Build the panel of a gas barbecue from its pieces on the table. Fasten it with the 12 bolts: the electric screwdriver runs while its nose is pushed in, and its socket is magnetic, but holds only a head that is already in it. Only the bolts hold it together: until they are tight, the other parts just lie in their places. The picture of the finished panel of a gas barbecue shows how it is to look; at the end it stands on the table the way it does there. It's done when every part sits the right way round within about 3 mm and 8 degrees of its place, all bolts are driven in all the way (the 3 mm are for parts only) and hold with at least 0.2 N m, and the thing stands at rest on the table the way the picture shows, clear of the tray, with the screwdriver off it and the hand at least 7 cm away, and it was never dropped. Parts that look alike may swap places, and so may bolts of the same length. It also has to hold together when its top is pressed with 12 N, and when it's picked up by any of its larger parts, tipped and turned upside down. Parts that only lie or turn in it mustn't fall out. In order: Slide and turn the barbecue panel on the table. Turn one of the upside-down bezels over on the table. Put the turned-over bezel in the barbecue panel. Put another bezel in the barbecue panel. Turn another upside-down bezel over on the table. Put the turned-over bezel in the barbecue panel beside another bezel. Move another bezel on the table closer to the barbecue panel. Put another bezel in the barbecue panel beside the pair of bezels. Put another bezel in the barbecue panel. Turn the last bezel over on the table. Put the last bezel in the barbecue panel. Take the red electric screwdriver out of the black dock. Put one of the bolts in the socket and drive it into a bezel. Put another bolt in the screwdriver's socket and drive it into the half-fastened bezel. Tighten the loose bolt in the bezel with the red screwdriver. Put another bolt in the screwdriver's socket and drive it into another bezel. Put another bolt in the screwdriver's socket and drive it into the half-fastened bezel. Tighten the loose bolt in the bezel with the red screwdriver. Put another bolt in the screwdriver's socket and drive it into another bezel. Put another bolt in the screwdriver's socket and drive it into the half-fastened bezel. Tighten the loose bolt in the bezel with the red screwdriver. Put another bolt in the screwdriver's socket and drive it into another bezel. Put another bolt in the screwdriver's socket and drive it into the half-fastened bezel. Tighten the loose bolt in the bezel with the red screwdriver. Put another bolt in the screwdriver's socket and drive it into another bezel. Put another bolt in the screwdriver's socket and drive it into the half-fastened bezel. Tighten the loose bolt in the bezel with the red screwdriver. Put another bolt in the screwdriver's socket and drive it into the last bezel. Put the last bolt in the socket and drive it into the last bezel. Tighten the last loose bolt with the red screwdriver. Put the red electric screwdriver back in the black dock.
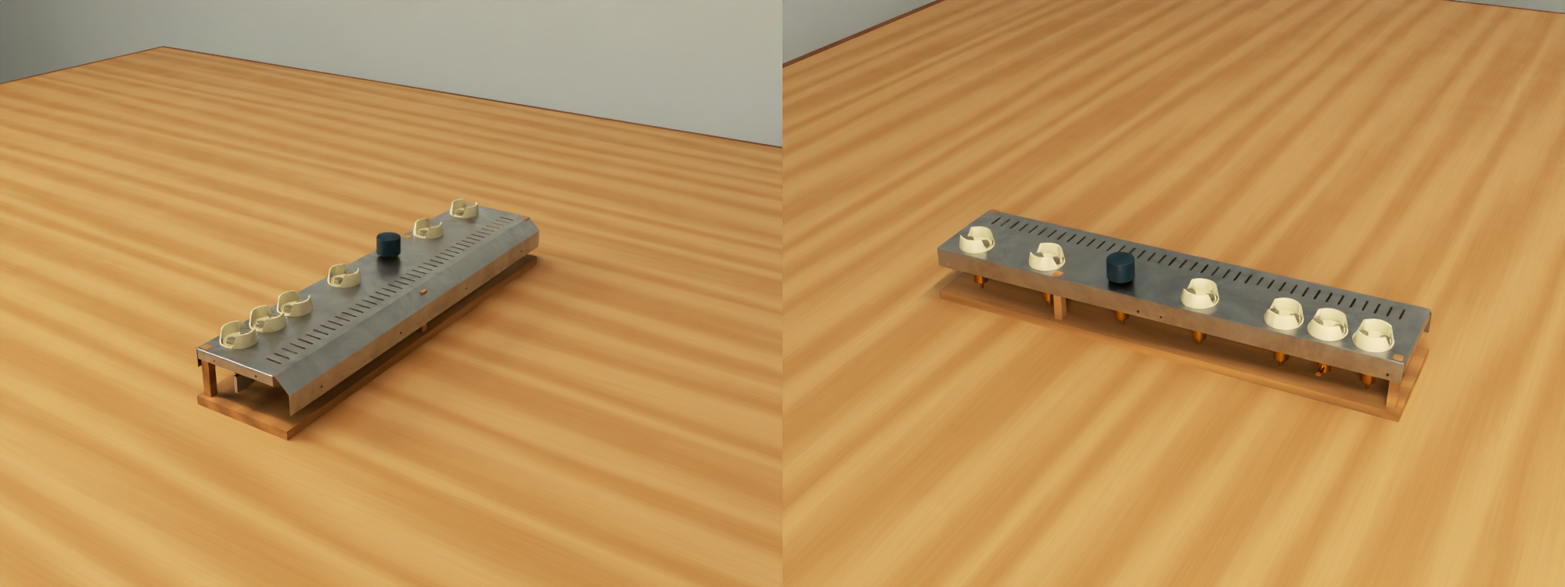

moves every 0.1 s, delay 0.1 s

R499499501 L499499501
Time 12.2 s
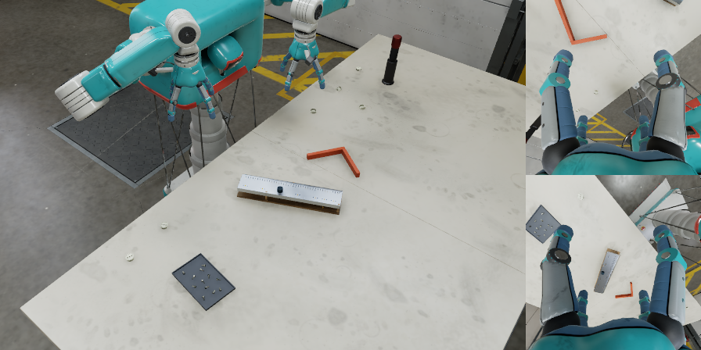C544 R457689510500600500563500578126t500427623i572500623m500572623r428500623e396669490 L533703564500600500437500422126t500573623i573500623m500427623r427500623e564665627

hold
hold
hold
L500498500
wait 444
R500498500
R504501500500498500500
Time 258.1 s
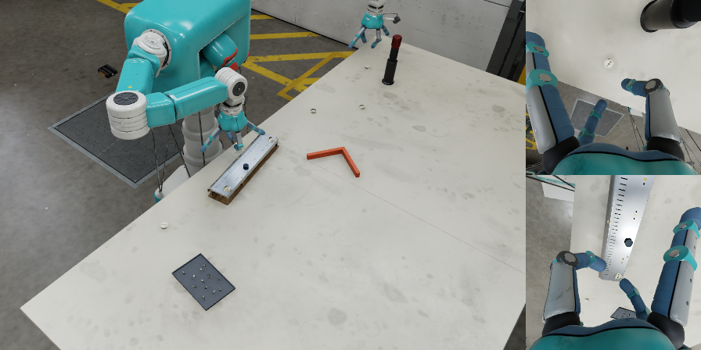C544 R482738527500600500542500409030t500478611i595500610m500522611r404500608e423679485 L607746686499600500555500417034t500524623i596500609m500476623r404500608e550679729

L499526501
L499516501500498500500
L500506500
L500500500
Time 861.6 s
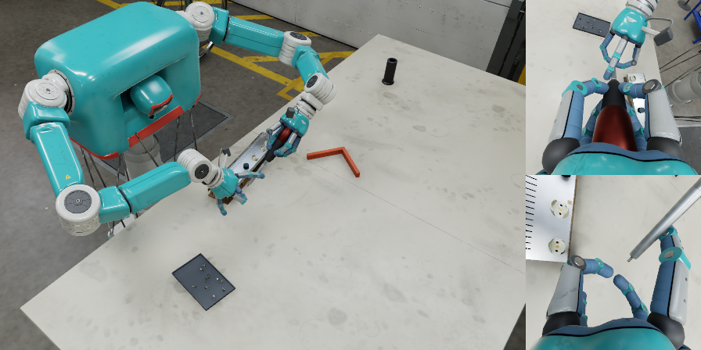C544 R489753489554579529547500412006t500491609i576500621m500510609r424500622e401707434 L512727508441562449427432502022t500518620i518500620m500483619r482500620e528703605

Li474504482m501524484r526504483
Li474504482m501524484r526504483
Li474504483m501524484r526504484
Li474504483m501524484r526504484
Li474504482m501524484r526504483
Ri499500501 Li474504482m501524484r526504483
Li474504482m501524484r526504483
Li474504482m501524484r526504483
Ri499500500 Li474504482m501524484r526504483
Li474504482m501524484r526504483
Li474504482m501524483r526504483
Li474504482m501524483r526504483
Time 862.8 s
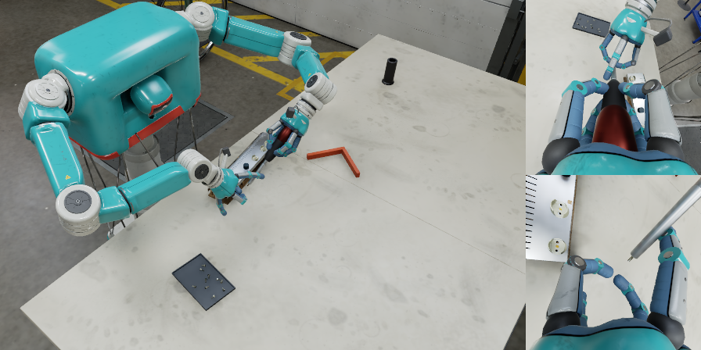C544 R489753489554579529547501412006t500491609i575500622m500510609r424500622e401707433 L512727508441562449427432502022t500518620i518500620m500483619r482500620e528703605

Li474504482m501524483r526504483
Li474504482m501524484r526504483
Li474504482m501524484r526504483
Li474504482m501524484r526504483
Li474504482m501524483r526504483
Li474504482m501524483r526504483
Li474504482m501524484r526504483
Li474504482m501524484r526504483
Ri501500500 Li474504482m501524483r526504483
Li474504482m501524483r526504483
Li474504482m501524483r526504483
Li474504482m501524483r526504483
Li474504482m501524483r526504483
Li474504482m501524483r526504483
Li474504482m501524483r526504483
Li474504482m501524483r526504483
Li474504482m501524483r526504483
Li474504482m501525483r526504483
Li474504482m501525483r526504483
Ri499500499 Li474504482m501525483r526504483
Li474504482m501524483r526504483
Li474504482m501524483r526504483
Ri499500500 Li474504482m501525483r526504483
Ri498500501 Li474504482m501525483r526504483
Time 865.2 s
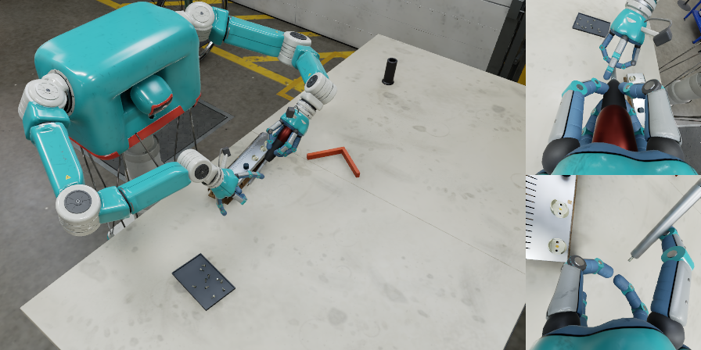C544 R489753489554579529547501412006t500491609i574500621m500510609r424500622e401707433 L512727508441562449427432502022t500518620i518500620m500483619r482500620e528703605

Ri499500501 Li474504482m501525483r526504483
Ri499500501 Li474504482m501525483r526504483
Ri499500501 Li474504482m501525483r526504483
Ri499500501 Li474504482m501525483r526504483
Ri500500501 Li474504482m501525483r526504483
Ri501500500 Li474504482m501525483r526504483
Ri501500500 Li474504482m501525483r526504483
Li474503482m501525483r526504483
Li474503482m501525483r526504483
Ri501500499 Li474503482m501525483r526504483
Li474503482m501525483r526504483
Li474503482m501525483r526504483
Li474503482m501525483r526504483
Ri499500500 Li474503482m501525483r526504483
Ri499500500 Li474503482m501525483r526504483
Li474503482m501525483r526504483
Ri499500501 Li474503482m501525483r526504483
Li474503482m501525483r526504483
Li474503482m501525483r526504483
Li474503482m501525483r526504483
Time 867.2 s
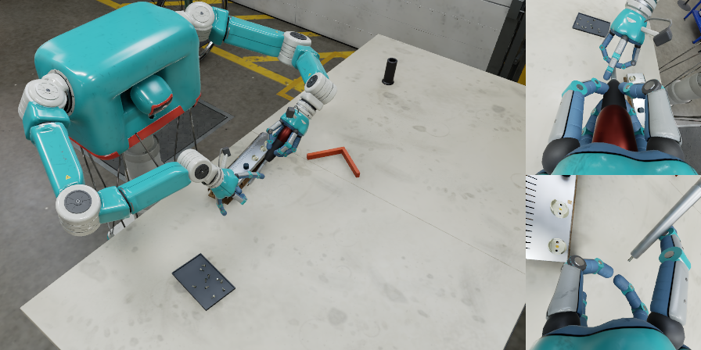C544 R489753489554579529547501412006t500491609i576500622m500510609r424500622e401707434 L512727508441562449427432502022t500518620i518500620m500483619r482500620e528703605

Li474503482m501525483r526504483
Li474503482m501525483r526504483
Li474503482m501525483r526503483
Li474503482m501525483r526503483
Ri501500500 Li474503482m501525483r526503483
Ri501500500 Li474503482m501525483r526503483
Ri499500500 Li474503482m501525483r526503483
Ri500500499 Li474503482m501525483r526503483
Ri500500499 Li474503482m501525483r526503483
Ri499500500 Li474503482m501525483r526503483
Ri499500501 Li474503482m501525483r526503483
Li474503482m501525483r526503483
Li474503482m501525483r526503483
Li474503482m501525483r526503483
Li474503482m501525483r526503483
Li474503482m501525483r526503483
Li474503482m501525483r526503483
Li474503482m501525483r526503483
Li474503482m501525483r526503483
Li474503482m501525483r526503483
Ri500500499 Li474503482m501525483r526503483
Ri500500499 Li474503482m501525483r526503483
Ri501500500 Li474503482m501525483r526503483
Ri500500501 Li474503482m501525483r526503483
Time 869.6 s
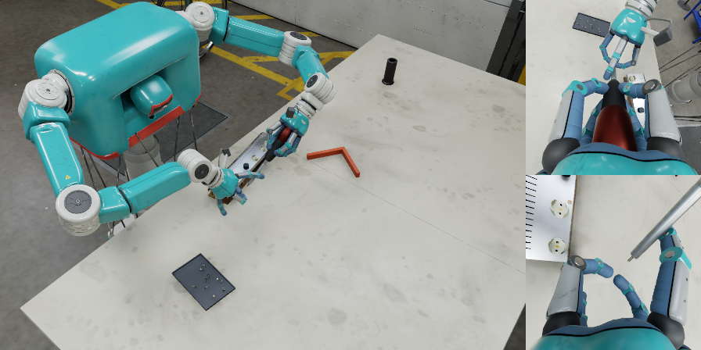C544 R489753489554579529547501412006t500491609i575500621m500510609r424500622e401707433 L512727508441562449427432502022t500518620i518500620m500483619r482500620e528703605

Li474503482m501525483r526503483
Li474503482m501525483r526503483
Ri499500500 Li474503482m501525483r526503483
Ri500500499 Li474503482m501525483r526503483
Li474503482m501525483r526503483
Li474503482m501525483r526503483
Ri500500501 Li474503482m501525483r526503483
Ri499500501 Li474503482m501525483r526503483
Ri500500501 Li474503482m501525483r526503483
Ri499500500 Li474503482m501525483r526503483
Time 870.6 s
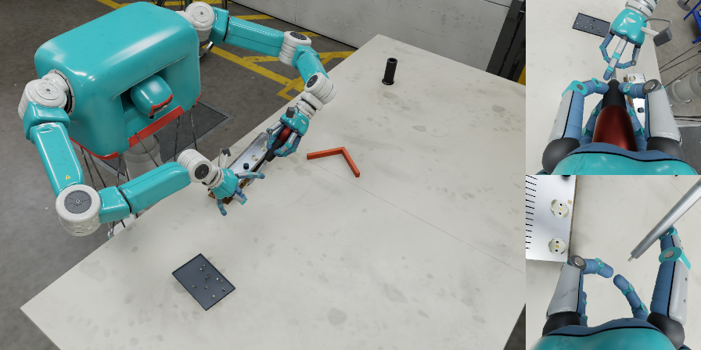C544 R489753489554579529547501412006t500491609i576500622m500510609r424500622e401707434 L512727508441562449427432502022t500518620i518500620m500483619r482500620e528703605

Li474503482m501525483r526503483
Li474503482m501525483r526503483
Li474503482m501525483r526503483
Li474503482m501525483r526503483
Li474503482m501525483r526503483
Li474503482m501525483r526503483
Li474503482m501525483r526503483
Li474503482m501525483r526503483
Li474503482m501525483r526503483
Ri501500500 Li474503482m501525483r526503483
Li474503482m501525483r526503483
Li474503482m501525483r526503483
Li474503482m501525483r526503483
Li474503482m501525483r526503483
Ri499500501 Li474503482m501525483r526503483
Li474503482m501525483r526503483
Li474503482m501525483r526503483
Ri499500500 Li474503482m501525483r526503483
Li474503482m501525483r526503483
Li474503482m501525483r526503483
Li474503482m501525483r526503483
Li474503482m501525483r526503483
Li474503482m501525483r526503483
Li474503482m501525483r526503483
Li474503482m501525483r526503483
Li474503482m501525483r526503483
Li474503482m501525483r526503483
Li474503482m501525483r526503483
Li474503482m501525483r526503483
L500498501i474503482m501525483r526503483
R497497498 L501496503i474503482m501525483r526503483
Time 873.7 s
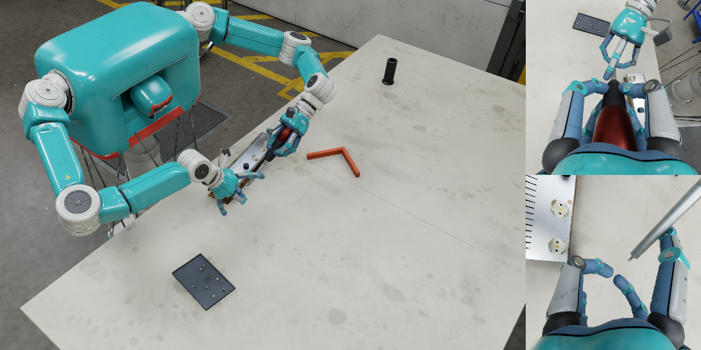C544 R489753489554579529547501412006t500491609i576500622m500510609r424500622e401707434 L512727508441562449427432502022t500518620i518500620m500483619r482500620e528703605

R493496495500500500500m500499500 L503493506500500499500i474503482m501525483r526503483
R489495487500502503500 L504489512500502496500i474503482m501525483r526503483
R485495478499505506500t500498501i521500487m500502501r481500488 L504485520500504492500i474503483m501525483r526503483
R482497469498508509500t500499502m500502502r480500487 L504484528501508487500i474503483m501525483r526503483
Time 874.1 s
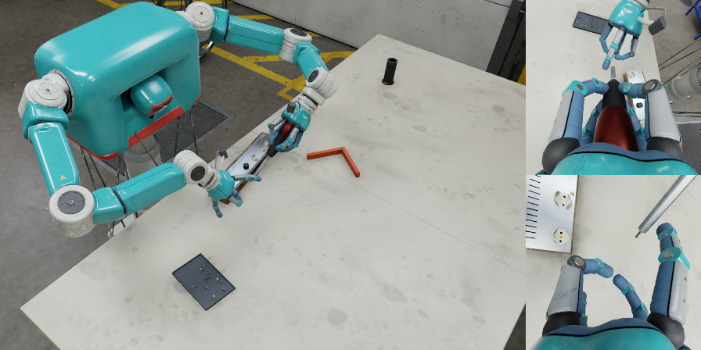C544 R486752484552581527545502411005t500491609i576500621m500509609r424500622e398706432 L514724511442565450424435503022t500518620i518500620m500483619r482500620e529702607

R480499463498510513500t500498501 L503484534502511483500i474503483m501525483r526503483
R480502459498512515500t500501499i505500496m500497499r494500495 L501486537503513481500i474503483m501525483r526503483
R481504458497513515500t500504497i497500502m500493496r502500502 L500490539504514480500i474503483m501525483r526503483
R481507458495513515500t500506496i495500504m500490493r505500504 L498494539505515480500i474503483m501525483r526503483
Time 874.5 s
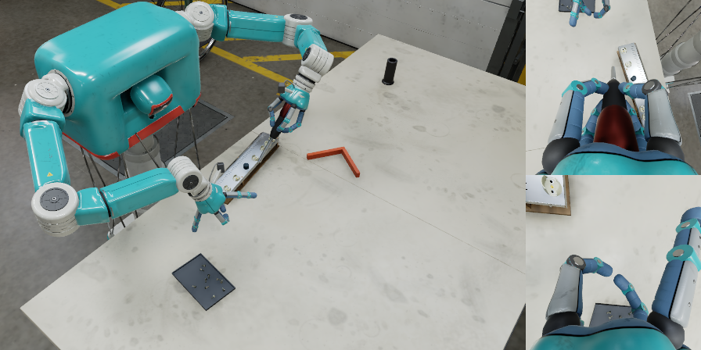C544 R478753467539591517529506404006t500490610i595500609m500509610r405500610e392700427 L515719526454580461411456516022t500518620i518500620m500483619r482500620e530693616

R481508457495514514500t500506497i495500504m500492494r505500504 L497495538506516480500i474503483m501525483r526503483
R481511457494514514500t500498503i504500497m500504504r496500497 L496498537507517481500i474503483m501525483r526503483e498480518
R481513458494514513500t500496503m500505504 L496501537507517482500t500483490i474503483m501525483r526503483
R482513459493514512500t500498503 L495505536508517484500i474503483m501525483r526503483
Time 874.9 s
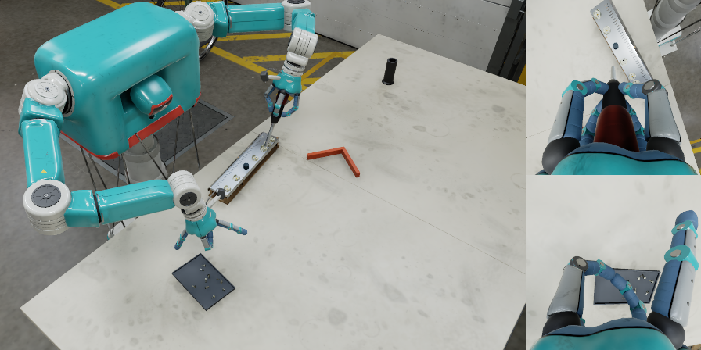C544 R469758448520598504507502400000t500492610i593500611m500506609r407500612e390696426 L514719543472594479408481535022t500518620i518500620m500483619r482500620e529684625

R482513459492514512500 L495508535509517485500i474503483m501525483r526503483
R484514463493513511500m500501501 L495509531509516486500i474503483m501525483r526503483
R486513470494511509500 L496508527508514489500i474503483m501525483r526503483
R489509478495508506500 L497506519506510492500i474503483m501525483r526503483
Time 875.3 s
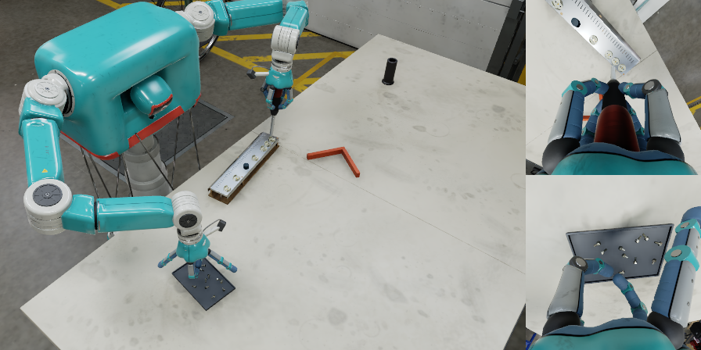C544 R462765431503600491487492401004t500491612i596500609m500509611r404500609e390696426 L513724558491599495417495556022t500518620i518500620m500483619r482500620e528680631

R492505486496505503500 L498504513504506495500i474503482m501525483r526503483
R496502493 L498501506502503498500i474503482m501525483r526503483
L499498502i474503483m501525483r526503483
Li474503483m501525483r526503483
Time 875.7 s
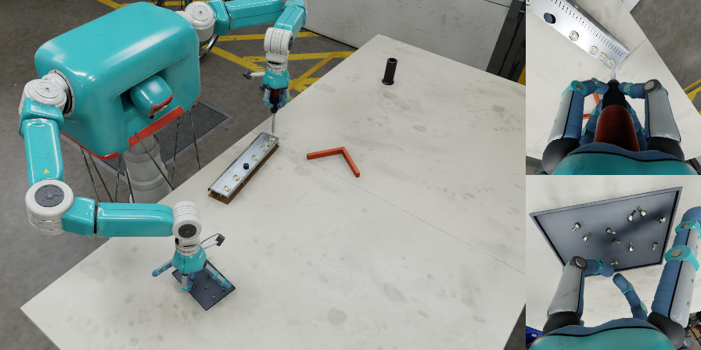C544 R459767425498599487482487403004t500491612i596500609m500509611r404500609e390696426 L513726563497600501422497562022t500518620i518500620m500483619r482500620e527680633

Li474503483m501525483r526503483
Li474503482m501525483r526503483
R499498501 Li474503482m501525483r526503483
Li474503483m501525483r526503483
Li474503483m501525483r526503483
Li474503483m501525483r526503483
Li474503482m501525483r526503483
Li474503482m501525483r526503483
Li474503483m501525483r526503483
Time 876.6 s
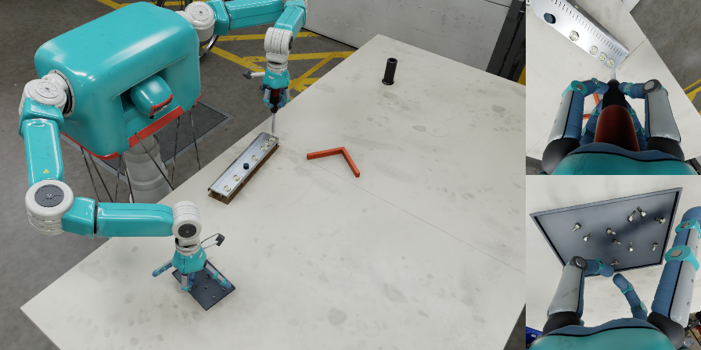C544 R459767425498599487482487403004t500491612i596500609m500509611r404500609e390696426 L513726563497600501422497562022t500518620i518500620m500483619r482500620e527680633

Li474503483m501525483r526503483
Li474503483m501525483r526503483
Li474503482m501525483r526503483
Li474503482m501525483r526503483
Li474503483m501525483r526503483
Li474503483m501525483r526503483
Li474503483m501525484r526503483
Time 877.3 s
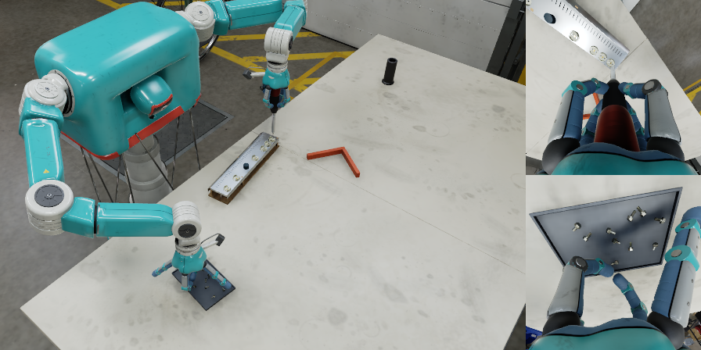C544 R459767425498599487482487403004t500491612i596500609m500509611r404500609e390696426 L513726563497600501422497562022t500518620i518500620m500483619r482500620e527680633

Li474503483m501525484r526503483
Li474503483m501525483r526503483
Li474503483m501525483r526503483
Li474503483m501525483r526503483
Li474503483m501525484r526503483
Li474503483m501525484r526503483
Li474503483m501525483r526503483
Li474503483m501525483r526503483
Li474503483m501525483r526503483
Li474503483m501525484r526503483
Li474503483m501525484r526503483
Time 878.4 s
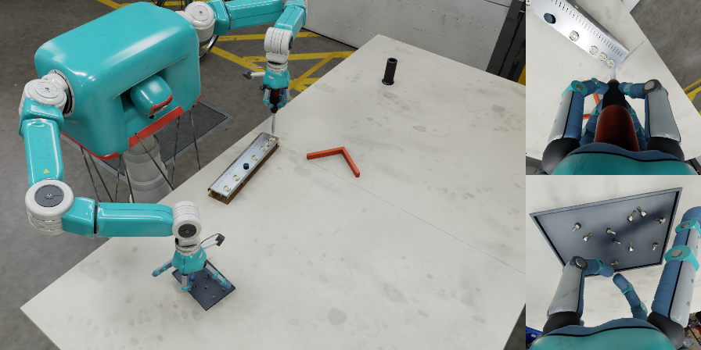C544 R459767425498599487482487403004t500491612i596500609m500509611r404500609e390696426 L513726563497600501422497562022t500518620i518500620m500483619r482500620e527680633

Li474503483m501525483r526503483
Li474503483m501525483r526503483
Li474503483m501525484r526503483
Li474503483m501525484r526503483
Li474503483m501525483r526503483
Li474503483m501525483r526503483
Li474503483m501525484r526503483
Li474503483m501525484r526503483
Li474503483m501525484r526503483
Li474503483m501525483r526503483
Li474503483m501525483r526503483
Li474503483m501525484r526503483
Li474503483m501525484r526503483
Li474503483m501525484r526503483
Li474503483m501525483r526503483
Li474503483m501525483r526503483
Li474503483m501525484r526503483
Li474503483m501525484r526503483
Li474503483m501525484r526503483
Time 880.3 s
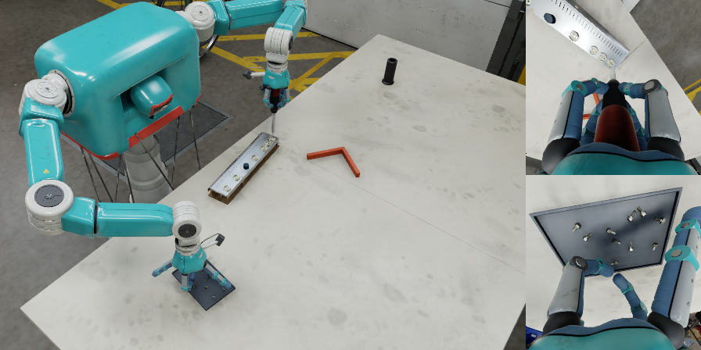C544 R459767425498599487482487403004t500491612i596500609m500509611r404500609e390696426 L513726563497600501422497562022t500518620i518500620m500483619r482500620e527680633

Li474503483m501525483r526503483
Li474503483m501525483r526503483
Li474503483m501525484r526503483
Li474503483m501525484r526503483
Li474503483m501525484r526503483
Li474503483m501525483r526503483
Li474503483m501525483r526503483
Li474503483m501525484r526503483
Li474503483m501525484r526503483
Li474503483m501525484r526503483
Li474503483m501525483r526503483
Li474503483m501525483r526503483
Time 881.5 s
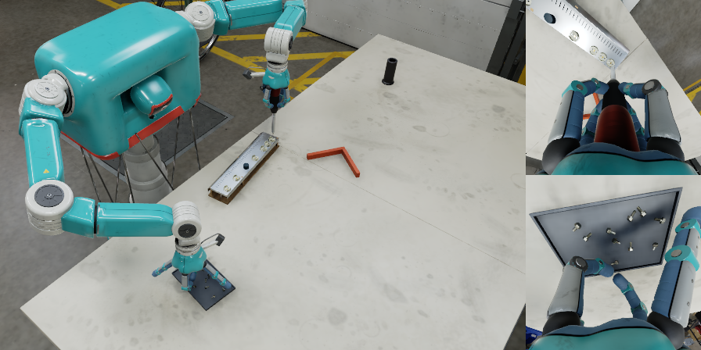C544 R459767425498599487482487403004t500491612i596500609m500509611r404500609e390696426 L513726563497600501422497562022t500518620i518500620m500483619r482500620e527680633

Li474503483m501525484r526503483
Li474503483m501525484r526503483
Li474503483m501525484r526503483
Li474503483m501525484r526503483
Li474503483m501525484r526503483
L499499501i474503483m501525483r526503483
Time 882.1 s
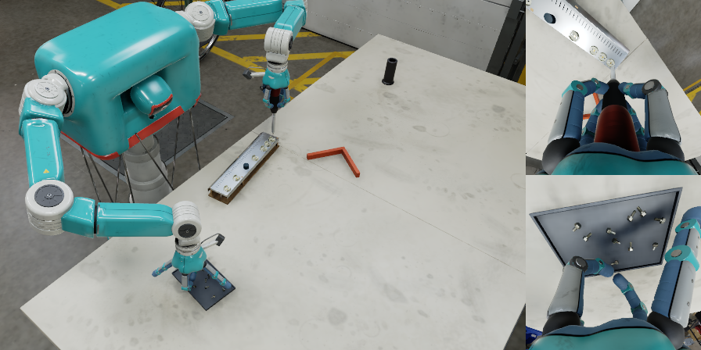C544 R459767425498599487482487403004t500491612i596500609m500509611r404500609e390696426 L513726563497600501422497562022t500518620i518500620m500483619r482500620e527680633

L499501501i474503483m501525483r526503483
L498503501i474503483m501525484r526503483
L498503500i474503483m501525484r526503483
L499503500i474503483m501525484r526503483
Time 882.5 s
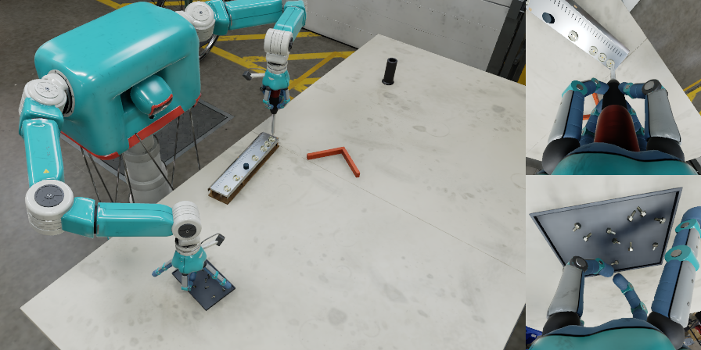C544 R459767425498599487482487403004t500491612i596500609m500509611r404500609e390696426 L513727563497600501422497562022t500518620i518500620m500483619r482500620e527680633

L499503500500500499500i474503483m501525484r526503483
L498503500i474503483m501525484r526503483
L498502500i474503483m501525484r526503483
Li474503483m501525484r526503483
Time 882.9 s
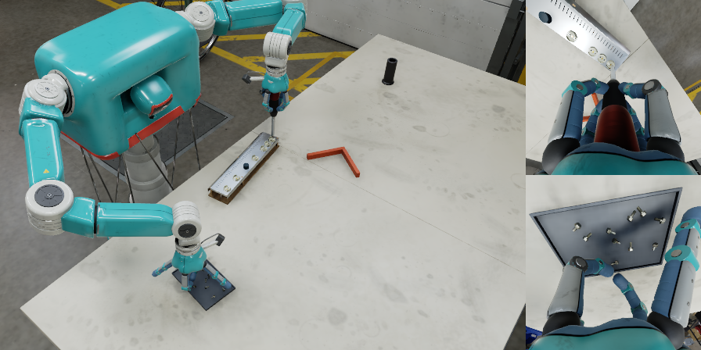C544 R459767425498599487482487403004t500491612i596500609m500509611r404500609e390696426 L512730563498600501422497562022t500518620i518500620m500483619r482500620e527681633

Li474503483m501525483r526503483
Li474503483m501525483r526503483
Li474503483m501525484r526503483
Li474503483m501525484r526503483
Li474503483m501525484r526503483
Li474503483m501525484r526503483
Li474503483m501525484r526503483
Li474503483m501525484r526503483
Li474503483m501525484r526503483
Li474503483m501525484r526503483
Li474503483m501525484r526503483
Li474503483m501525484r526503483
Li474503483m501525484r526503483
Li474503483m501525484r526503483
Li474503483m501525484r526503483
Li474503483m501525484r526503483
Li474503483m501525484r526503483
Li474503483m501525484r526503483
Li474503483m501525484r526503483
Li474503483m501525484r526503483
Li474503483m501525484r526503483
Li474503483m501525484r526503483
Li474503483m501525484r526503483
Li474503483m501525484r526503483
Li474503483m501525484r526503483
Li474503483m501525484r526503483
Li474503483m501525484r526503483
Li474503483m501525483r526503483
Li474503483m501525483r526503483
Li474503483m501525484r526503483
Li474503483m501525484r526503483
Li474503483m501525484r526503483
Li474503483m501525484r526503483
Li474503483m501525484r526503483
Li474503483m501525484r526503483
Li474503483m501525484r526503483
Li474503483m501525484r526503483
Li474503483m501525484r526503483
Li474503483m501525484r526503483
Li474503483m501525484r526503483
Li474503483m501525484r526503483
Li474503483m501525484r526503483
Li474503483m501525484r526503483
Li474503483m501525484r526503483
Li474503483m501525484r526503483
L500499500i474503483m501525484r526503483
L500500500i474503483m501525484r526503483
